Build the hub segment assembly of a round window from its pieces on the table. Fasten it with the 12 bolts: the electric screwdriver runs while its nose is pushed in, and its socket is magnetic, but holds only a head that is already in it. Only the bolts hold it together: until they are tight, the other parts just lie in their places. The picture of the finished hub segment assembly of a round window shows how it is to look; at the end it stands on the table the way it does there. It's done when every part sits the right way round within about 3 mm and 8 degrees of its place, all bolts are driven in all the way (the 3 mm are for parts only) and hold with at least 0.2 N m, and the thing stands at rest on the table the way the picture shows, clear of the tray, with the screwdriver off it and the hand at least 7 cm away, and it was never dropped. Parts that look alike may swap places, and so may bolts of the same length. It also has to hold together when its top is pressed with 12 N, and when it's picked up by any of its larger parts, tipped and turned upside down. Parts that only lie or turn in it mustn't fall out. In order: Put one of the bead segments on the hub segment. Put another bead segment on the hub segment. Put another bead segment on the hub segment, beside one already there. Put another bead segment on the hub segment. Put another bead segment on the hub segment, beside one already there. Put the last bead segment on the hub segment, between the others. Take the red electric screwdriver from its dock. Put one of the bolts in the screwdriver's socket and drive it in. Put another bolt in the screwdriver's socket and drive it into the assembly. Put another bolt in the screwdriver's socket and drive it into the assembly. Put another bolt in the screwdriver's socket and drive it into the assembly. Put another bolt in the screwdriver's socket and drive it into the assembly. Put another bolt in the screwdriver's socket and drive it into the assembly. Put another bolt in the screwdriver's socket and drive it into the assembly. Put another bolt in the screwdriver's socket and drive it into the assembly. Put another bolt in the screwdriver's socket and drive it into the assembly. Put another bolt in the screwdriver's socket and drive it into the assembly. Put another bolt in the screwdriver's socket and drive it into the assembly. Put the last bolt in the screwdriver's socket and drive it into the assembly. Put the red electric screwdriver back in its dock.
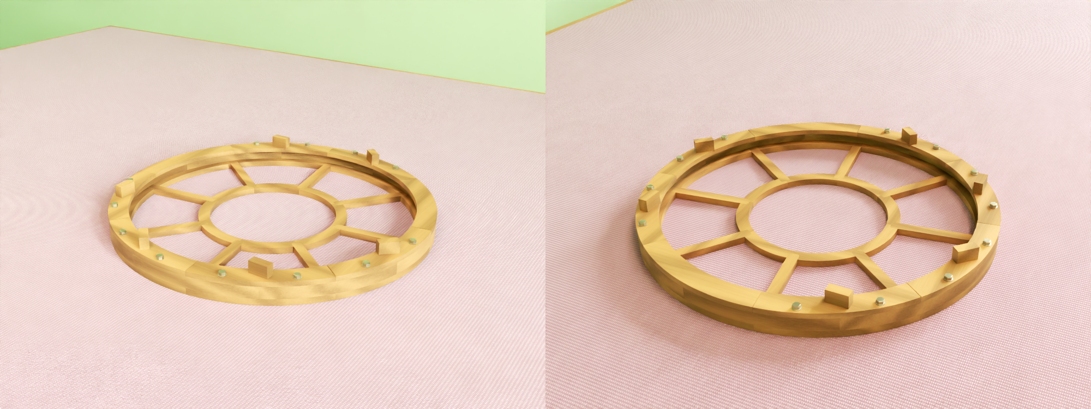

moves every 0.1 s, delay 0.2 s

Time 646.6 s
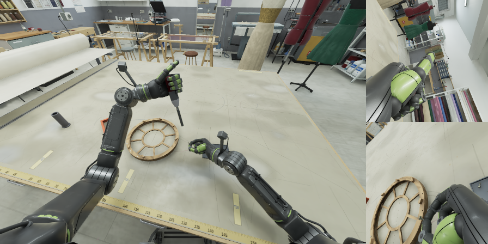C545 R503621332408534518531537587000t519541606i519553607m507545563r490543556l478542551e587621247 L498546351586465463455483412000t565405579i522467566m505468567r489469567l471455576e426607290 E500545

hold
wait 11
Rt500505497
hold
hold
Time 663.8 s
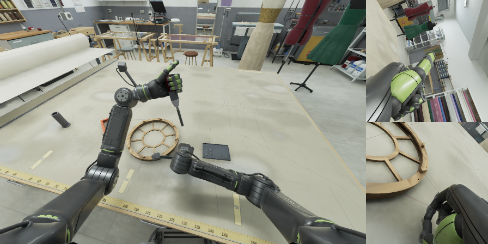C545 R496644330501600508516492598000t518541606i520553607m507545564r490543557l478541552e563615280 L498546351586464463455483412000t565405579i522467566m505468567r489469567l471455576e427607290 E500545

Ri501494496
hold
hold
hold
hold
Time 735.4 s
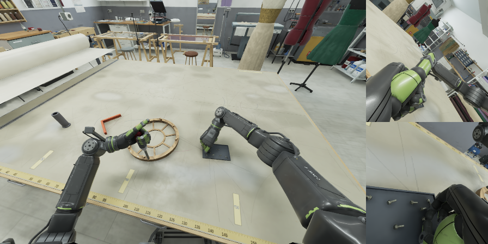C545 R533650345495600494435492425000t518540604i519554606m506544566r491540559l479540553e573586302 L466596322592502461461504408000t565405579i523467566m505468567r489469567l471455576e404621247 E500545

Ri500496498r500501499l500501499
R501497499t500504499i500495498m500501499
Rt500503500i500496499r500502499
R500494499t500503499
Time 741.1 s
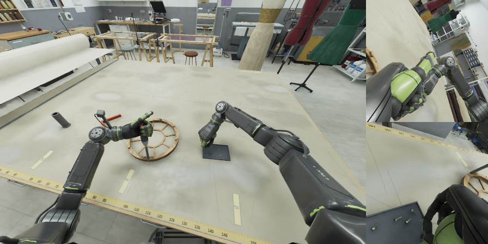C545 R530640344505599485415496448000t518541605i519553607m506545562r490543556l478542551e578583301 L466597337592490462461475411000t565405579i523467565m505468566r489469567l471455576e403617261 E500545

R495491498491520495500 L501495517
R495490498491521496500 L503483511
R495490497491521496500e507498499 L508471508501500500500
R495491497490520497500 L513463507502499498500
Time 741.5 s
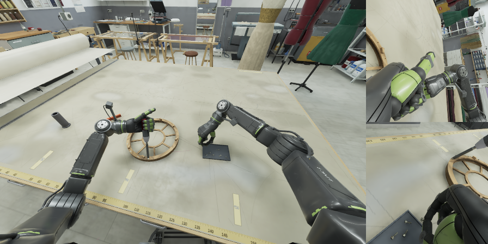C545 R527635343506595468402500481000t518541605i519553607m506545562r490543556l478542551e581583299 L467597348592482465461458418000t565405579i523467565m505468566r489469567l471455576e404612271 E500545

R496491498490520498500 L520459505504499496500
R496492499490520498500 L525459502504499494500
R495491498489521499500 L529459499505499494500
R495491497489521500500 L530460498505499494500
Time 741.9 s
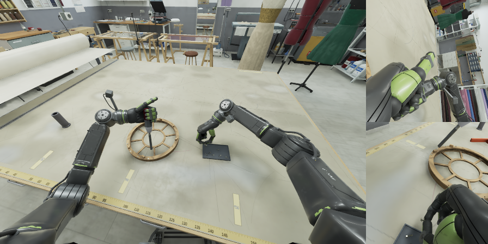C545 R525632342499589455400503508000t518541605i519553607m506545562r490543556l478542551e583583298 L472583351592480465460462417000t565405579i523467565m505468566r489469567l471455576e407610276 E500545

R496491497490520501500 L530459498504500493500
R496492497490520502500e515501491 L530457499504500493500
R495493496490521503500 L529457501505499493500
R495493497490521503500 L528460502505499494500
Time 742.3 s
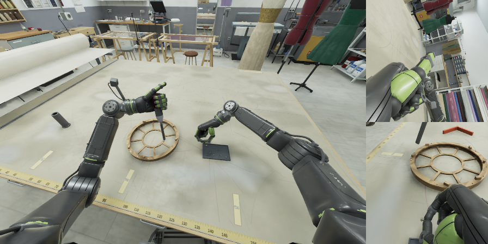C545 R522628341483581444408507538000t518541605i519553607m506545562r490543556l478542551e588584295 L485565351589472464457472414000t565405579i523467565m505468566r489469567l471455576e414609282 E500545

R495494496491520504500 L523468500504499495500
R494495495491520505500 L516478499502499496500
R494495494491521506500 L508489499
R494494495491521506500
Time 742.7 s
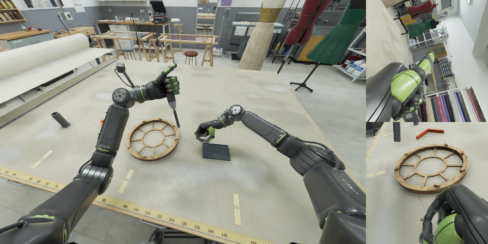C545 R519625340461571441424511564000t518541605i519553607m506545562r490543556l478542551e595585289 L496548352586466463455482412000t565405579i523467565m505468566r489469567l471455576e422606290 E500545

R493495494492520507500
R492496494493520508500
R493497494493521508500
R493498494493521508500e514500483
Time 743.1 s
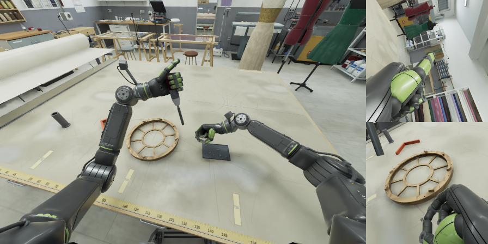C545 R516623338437558449446514583000t517541605i519553607m506545562r490543556l478542551e602588281 L499546352586465463455483412000t565405579i523467565m505469566r489469567l471455576e424605291 E500545

R491499493494521509500
R491499493495520509500
R492499494496517508500
R493499495497515507500
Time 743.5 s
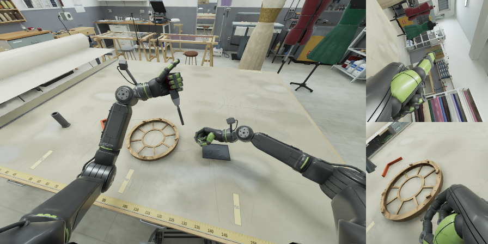C545 R512622337417544467472518594000t517541605i519553607m506545562r490543556l478542551e608588273 L499546352586465463455483412000t565405579i523467565m505469566r489469567l471455576e424605291 E500545

R493499494497513506500e503502493
R493498493498512506500
R493499494498512507500
R493499494498512506500
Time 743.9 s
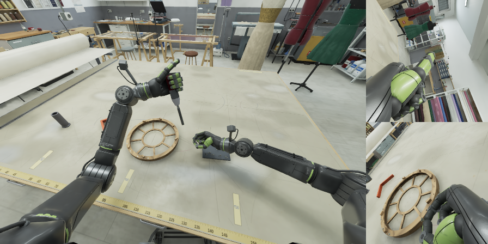C545 R509621335407533486493521597000t517541605i519553607m506545562r490543556l478542551e611588269 L499546352586465463455483412000t565405579i523467565m505469566r489469567l471455576e424605291 E500545

R491499494499514507500e479545466
R489499494500518509500
R491499495500518509500
R495500496499515507500
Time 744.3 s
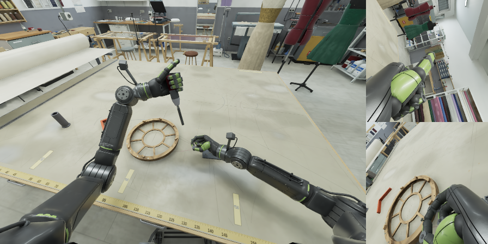C545 R505621333403523503509524597000t517541605i519553607m506545562r490543556l478542551e605603257 L499546352586465463455483412000t565405579i523467565m505469566r489469567l471455576e424605291 E500545

R496500497500509504500
hold
hold
hold
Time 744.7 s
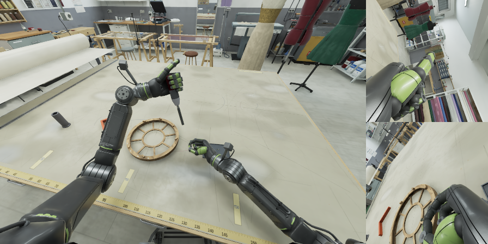C545 R503621333404513524527526593000t517541605i519553607m506545562r490543556l478542551e590620241 L499546353586465463455483412000t565405579i523467565m505469566r489469567l471455576e424605292 E500545

L500498498
hold
hold
hold
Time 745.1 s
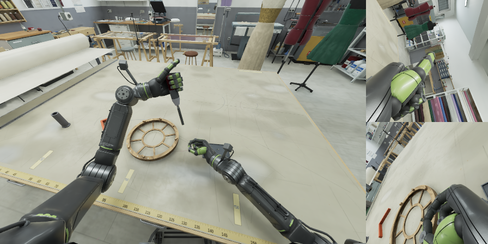C545 R503621333404513525527526593000t517541605i519553607m506545562r490543556l478542551e590620240 L499546353586465463455483412000t565405579i523467565m505469566r489469567l471455576e424605291 E500545

hold
hold
hold
hold
hold
Rt501505497
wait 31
R499496500500503499500
R495487503502509497500
R493479505504515495500e452522484
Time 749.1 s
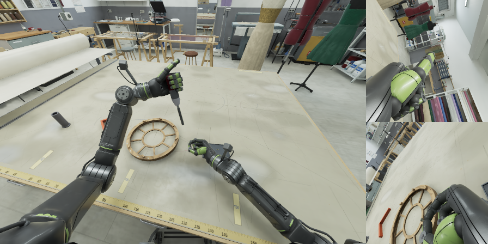C545 R502620333404513526529526592000t517541605i519553607m506545562r490543556l478542551e588621240 L499546352586465463455483412000t565405579i523467565m505469566r489469567l471455576e424605291 E500545

R493477506504518494500
R494477506503519493500e447515493
R493477507503519493500e455509503
R493477507503518493500e461505512
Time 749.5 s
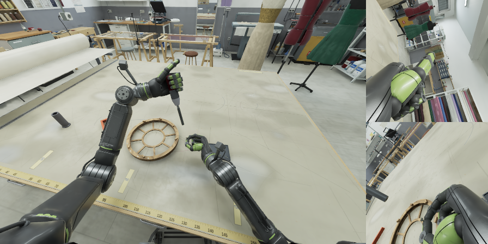C545 R500613336413518546549519585000t517541605i519553607m506545562r490543556l478542551e572628235 L499546352586465463455483412000t565405579i523467565m505469566r489469567l471455576e424605292 E500545

R493476507502518493500e465502519
R494478506501516494500e472499522
R496487503501509496500
R499495500
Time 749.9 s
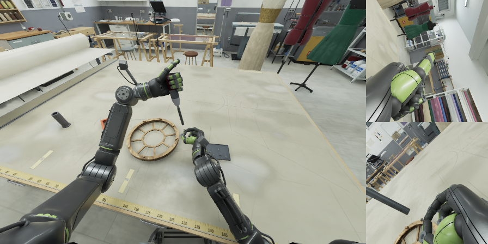C545 R498603340431525568572510569000t518541605i519553607m506545562r490543556l478542551e555631239 L499546353586465463455483412000t565405579i523467565m505469566r489469567l471455576e424605291 E500545

hold
hold
hold
hold
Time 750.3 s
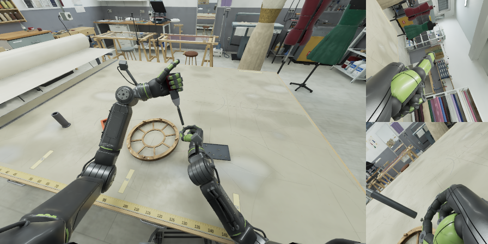C545 R498601341435526572575507565000t518541605i519553607m506545562r490543556l478542551e550631243 L499546352586465463455483412000t565405579i523467565m505469566r489469567l471455576e424605291 E500545

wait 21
R501497499e504500506
R501496500e507499510
R500495501e506498512
R500494501e505498512
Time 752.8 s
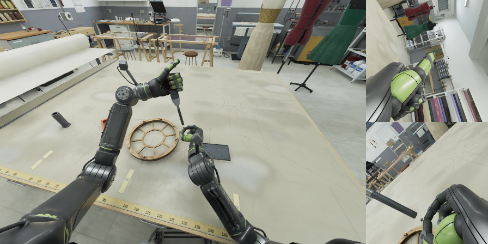C545 R498601341435526572575507565000t518541605i519553607m506545562r490543556l478542551e551630244 L499546353586465463455483412000t565405579i523467565m505469566r489469567l471455576e425605291 E500545

R499494500e505498511
R499495500e505497511
R500497499e506497509
R500498498e507498508
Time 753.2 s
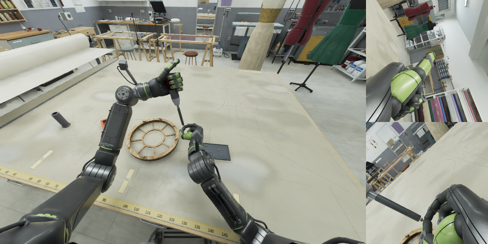C545 R497599341435526572575507565000t518541605i519553607m506545562r490543556l478542551e554630248 L499546353586465463455483412000t565405579i523467565m505469566r489469567l471455576e424605291 E500545

R501498499e507498508
Re508497508
R501499501e507496509
R500500501e506497509
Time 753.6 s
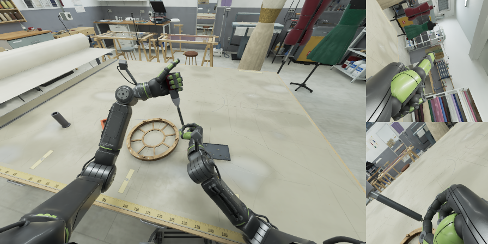C545 R497598341435527572575507565000t517541605i519553607m506545562r490543556l478542551e558628252 L499546352586465463455483412000t565405579i523467565m505469566r489469567l471455576e424605291 E500545

R499500499e506497508
R499499498e505497507
Re506497507
R501498498e506497507 L501498498500500500500
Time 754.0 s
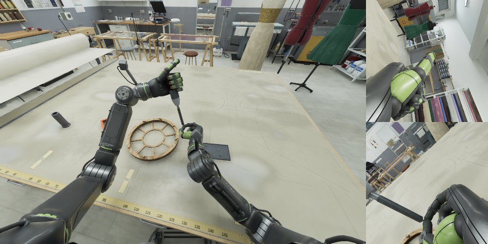C545 R497599342435526572575507565000t517541605i519553607m506545562r490543556l478542551e561627255 L499546352586465463455483412000t565405579i523467565m505469566r489469567l471455575e424605291 E500545

hold
R500498499
L500498499
hold
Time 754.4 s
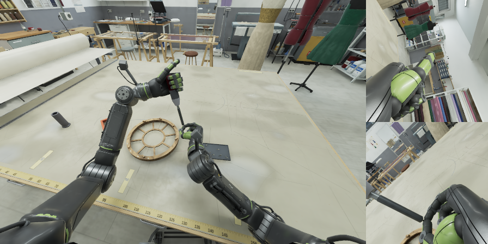C545 R497598342435526572575507565000t518541605i519553607m506545562r490543556l478542551e562627257 L499546352586465463455483412000t565405579i523467565m505469566r489469567l471455575e424605291 E500545

hold
hold
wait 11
R500499499t501503499i501497498
Rt500501500i500499500
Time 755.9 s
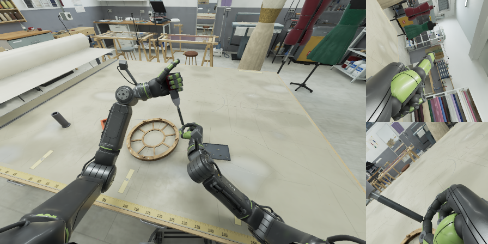C545 R497598342435526572575507565000t518541605i519553607m506545562r490543556l478542551e562626257 L499546352586465463455483412000t565405579i523467565m505469566r489469567l471455575e424605291 E500545

Rt500498500i500502500
Rt500496500i499504500
Rt500493501i499507500m500500502r500499501l500499501
Rt500495500m500499506r500499502l500499504
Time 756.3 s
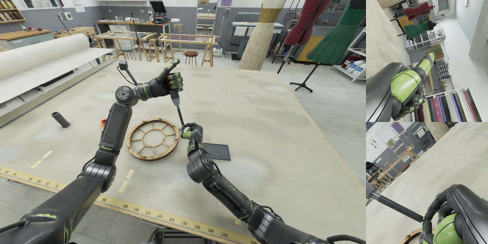C545 R497598342435526572575507565000t518540606i519554607m506545562r490543556l478542551e562627257 L499546352586465463455483412000t565405579i523467565m505469566r489469567l471455575e424605291 E500545

Rt500497500m500498507r500498506l500499503
Rm500499508r500499504l501499506
R503500497m500498504r500499507
R508500491m500499503r500499505
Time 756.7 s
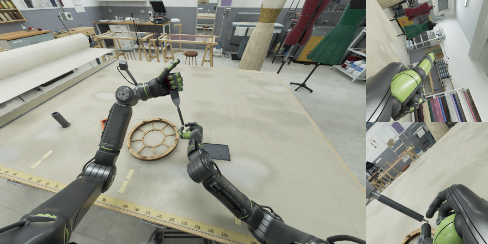C545 R497598342435526572575507565002t518534606i518560607m506543568r490541560l478540554e562627257 L499546352586464463455483412000t565405579i523467565m505469566r489469567l471455575e424605291 E500545

R512501486m500500502r500499503l500500502e513500490
R513501485r500500502
R511500487t500499500l500499501
Rm500501501
